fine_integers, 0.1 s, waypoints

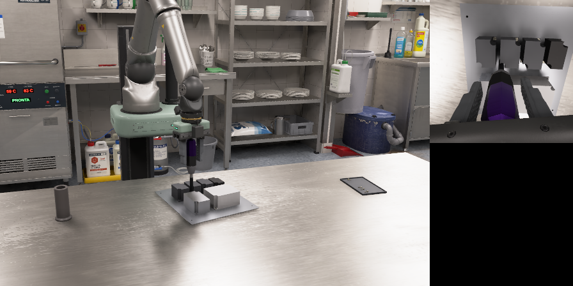R 479 81 144, 4 -1 -100, -31 95 -2, 50. Base. Camera 1755 -285 595, -90 31 -29, 32 95 2
47857,8121,14364,-4890,30617,-247,5009,0,0,0

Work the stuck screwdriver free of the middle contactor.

47898,8145,14388,-4889,30616,-248,1009,-1,-26,-1
